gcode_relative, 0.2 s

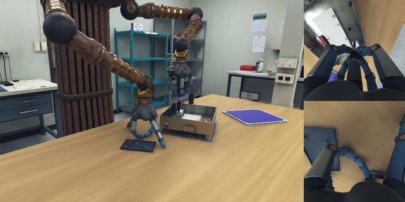R 524 -40 760, 0 0 -100, 13 99 0, 5, tips 0 -12 162, 146 0 157, 0 12 162, -146 0 158. L 502 271 936, 0 1 -100, -71 -71 -1, 22, tips 0 20 178, 20 -2 177, -4 -22 177, -22 3 178. Base. Camera 1220 -706 1198, -67 70 -25, 72 70 1

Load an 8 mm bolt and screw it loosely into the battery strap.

T1 G91 G1 X0.4 Y-0.3 Z0.0 A0.0 B0.0 C0.0 S0.0
T1 M100 (thumb) 0.0 3.8 0.1
T1 M100 (middle) 0.1 -4.5 0.5
T2 G91 G1 X0.0 Y0.0 Z0.0 A0.0 B0.0 C0.0 S7.1
